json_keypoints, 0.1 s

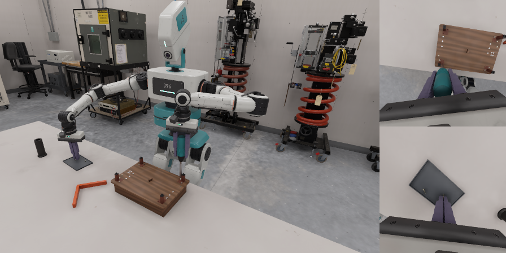R 468 -424 16, -4 -2 -100, 45 -89 0, 2. L 383 233 205, 1 0 -100, 26 -97 0, 37. Base. Camera 1070 628 687, -81 -42 -40, -48 88 4
{"right": {"points": [473.0, -421.6, 135.4, 462.7, -414.5, 15.6, 472.6, -434.1, 15.6]}, "left": {"points": [381.1, 232.4, 325.0, 389.9, 205.2, 205.0, 375.3, 260.2, 204.9]}, "base": [0.0, 0.0, 0.000]}

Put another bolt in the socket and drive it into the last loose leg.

{"right": {"points": [473.5, -421.4, 135.4, 462.8, -414.0, 15.6, 473.1, -434.4, 15.6]}, "left": {"points": [381.1, 232.7, 323.9, 384.6, 222.8, 204.0, 379.5, 242.2, 203.9]}}
